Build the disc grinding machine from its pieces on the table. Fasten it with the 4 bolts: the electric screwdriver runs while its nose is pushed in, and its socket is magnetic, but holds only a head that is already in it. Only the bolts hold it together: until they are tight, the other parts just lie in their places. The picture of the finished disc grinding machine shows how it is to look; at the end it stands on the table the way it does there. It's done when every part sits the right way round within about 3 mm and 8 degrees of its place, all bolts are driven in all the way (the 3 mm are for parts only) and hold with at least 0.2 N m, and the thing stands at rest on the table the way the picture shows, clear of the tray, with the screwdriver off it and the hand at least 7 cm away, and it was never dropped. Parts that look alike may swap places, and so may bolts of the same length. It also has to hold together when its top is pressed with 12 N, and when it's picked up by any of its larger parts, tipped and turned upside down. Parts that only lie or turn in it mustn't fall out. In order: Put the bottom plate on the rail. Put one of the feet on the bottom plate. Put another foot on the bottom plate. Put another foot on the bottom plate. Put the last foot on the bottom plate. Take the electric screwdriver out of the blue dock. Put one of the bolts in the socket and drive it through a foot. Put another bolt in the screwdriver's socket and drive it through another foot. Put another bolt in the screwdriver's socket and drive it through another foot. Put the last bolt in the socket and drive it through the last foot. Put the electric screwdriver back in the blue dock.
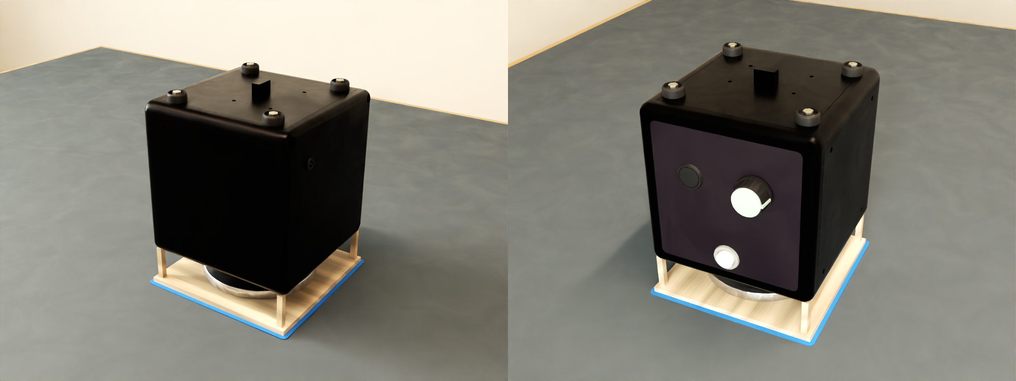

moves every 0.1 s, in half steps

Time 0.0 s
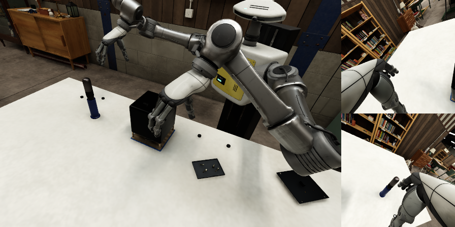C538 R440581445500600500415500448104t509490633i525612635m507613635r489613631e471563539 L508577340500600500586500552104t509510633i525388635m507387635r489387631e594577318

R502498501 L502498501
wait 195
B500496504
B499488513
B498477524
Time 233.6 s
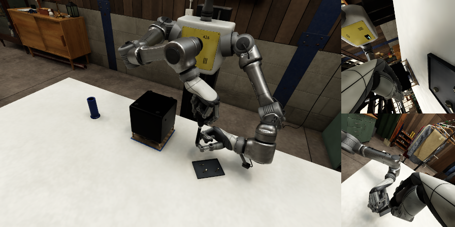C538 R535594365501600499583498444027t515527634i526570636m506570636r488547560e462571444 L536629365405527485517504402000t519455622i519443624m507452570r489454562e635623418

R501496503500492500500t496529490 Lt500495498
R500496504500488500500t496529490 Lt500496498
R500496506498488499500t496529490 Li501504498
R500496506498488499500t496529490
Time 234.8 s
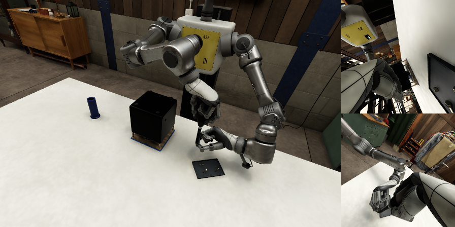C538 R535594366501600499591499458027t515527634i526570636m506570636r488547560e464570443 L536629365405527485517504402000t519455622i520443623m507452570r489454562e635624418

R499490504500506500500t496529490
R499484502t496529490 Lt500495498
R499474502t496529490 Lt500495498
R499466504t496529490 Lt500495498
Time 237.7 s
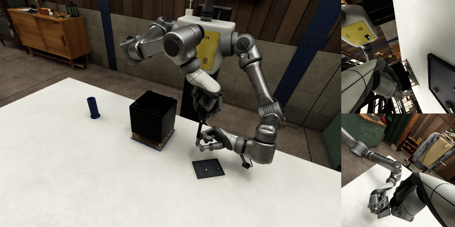C538 R535586366501600499589499455027t515527634i526570636m506570636r488547560e465565443 L536629365405527485517504402000t519453622i520444623m507452570r489454562e635624418

Rt496529490
Rt496529490
Rt496529490
Rt496529490
Rt496529490
Rt496529490
Rt496529490
Rt496529490
Rt496529490
Rt496529490
Rt496529490
Rt496529490
Rt496529490
Rt496529490
Rt496529490
Rt496529490
Rt496529490
Rt496529490
Rt496529490
Rt496529490
Rt495529489m500486493
Rt495529489
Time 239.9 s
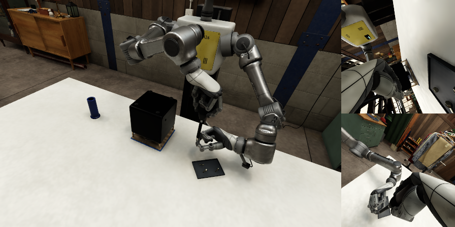C538 R535586366501600499589499455027t515527634i526570636m507570636r488547560e465565443 L536629365405527485517504402000t519453622i520444623m507452570r489454562e635624418

Rt495529490
Rt496529490m500486494
Rt496529490
Rt496529490
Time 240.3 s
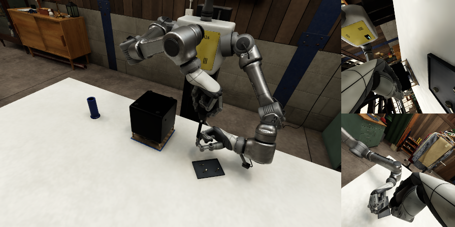C538 R535586366501600499589499455027t515527634i526570636m508570635r488547560e465565443 L536629365405527485517504402000t519453622i520444623m507452570r489454562e635624418

Rt496529490m499487494
Rt496529490
Rt496529490
Rt496529490
Rt496529490
Rt496529490
Rt496529490
Rt496529490m499486494
Rt496529490
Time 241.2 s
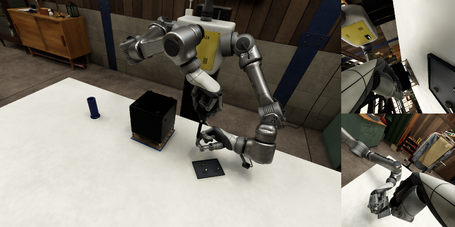C538 R535586366501600499589499455027t515527634i526570636m508570635r488547560e465565443 L536629365405527485517504402000t519453622i520444623m507452570r489454562e635624418

Rt496529490
Rt496529490
Rt496529490
Rt496529490
Rt496529490
Rt497529490
Rt497529490
Rt497529490
Rt497529490
Rt497529490
Rt497529490
Rt497529490
Rt497529490
Rt497529490
Rt497529490
Rt497529490
Rt497529490
Rt497529490
Rt497529490
R499494504500502500500t497529490 L501496503
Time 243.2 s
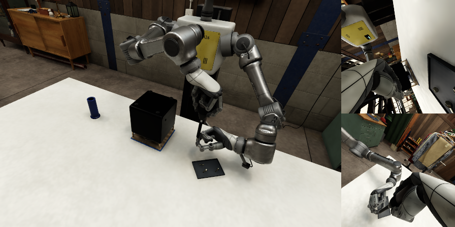C538 R535586366501600499589499455027t515527634i526570636m508570635r488547560e465565443 L536629365405527485517504402000t519453622i520444623m507452570r489454562e635624418

R495488502500504500500t497529490 L506494500t500501499i500500499m500500502r500501503
R490478503498508499500t498529490 L511492498503498499500t499508500i499494500m500500505r500502507
R482464504500516500500t498529490 L515488493510496497500t498511501i498491501m500503507r500503508
R471450504500524500500t498529490 L519484490518494492500i499492501m500501508r500501506
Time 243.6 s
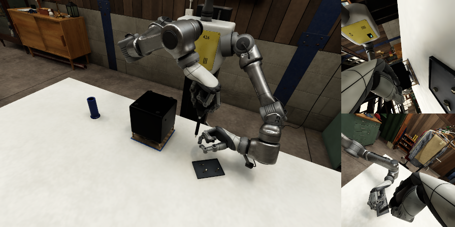C538 R532581365501600499585499447027t515527634i526570636m508570635r488547560e463563443 L539628363406529484519509402000t518461622i519437624m507454576r489457569e636623418

R460438504500532500500t498529490 L519484490531488486500t499505500
R449432506500538500500t498529490 L514486490541482481500m500499502
R442430512502540501500t498529490 L510490491546476479500m500499501
R435434519502542501500t498529490 L505492491549472478500r500500501e521478495
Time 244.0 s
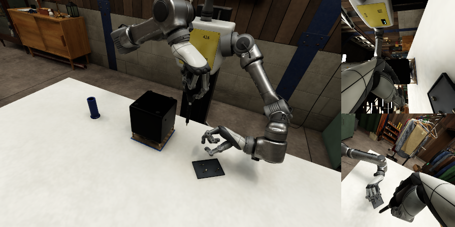C538 R521567367501600500566499425027t515527634i526570636m508570635r488547560e455556446 L542627360414549483536534413005t517464622i519434624m507453580r489457571e640619416

R433442524502542501500t498529490 L505496493548470480500
R432454528500538500500t498529490 L505496493546468479500
R427470530499528502500t498529490 L505498493546464479500
R428484533501520503500t498529490 L503500493544460480500
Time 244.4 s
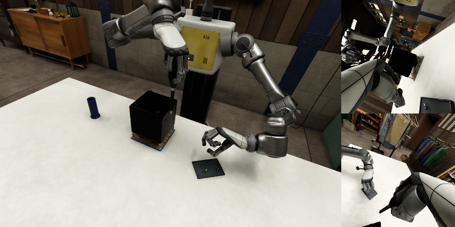C538 R506559373500600499544499410027t515527634i526570636m508570635r488547560e444552452 L544627358429568484563553443005t517464622i519434624m507453580r489457572e646614417

R439496531502510501500t498530490 L501504492541460481500e532470501
R452506525t498529490 L503504493539458482500
R467510515502500501500t498529490 L502506494536458484500
R481508510t498529490 L501506496533460485500
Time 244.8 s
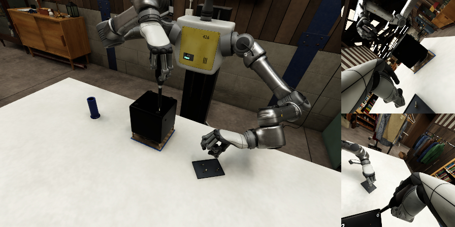C538 R496561377500600500541500409027t515527634i526570636m508570635r488547560e436554458 L545630356444582487582554482005t517464622i519434624m507453580r489457572e654606417

R492502505t498530490 L501506496529464485500
Rt499530490 L503506497524466488500
Rt499529490 L501506498519466488500
Rt499529490 L498506499517468489500
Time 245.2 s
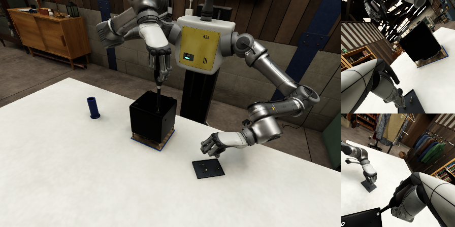C538 R496562377500600500542501409027t515527634i526570636m508570635r488547560e436555458 L546632355456589491588545514005t517464622i519434624m507453580r489457572e658598416

Rt499529490 L498506499517470489500
Rt499530490 L501506498517470489500
Rt499530490 L500506500517468489500
Rt499529490 L497508501519466490500
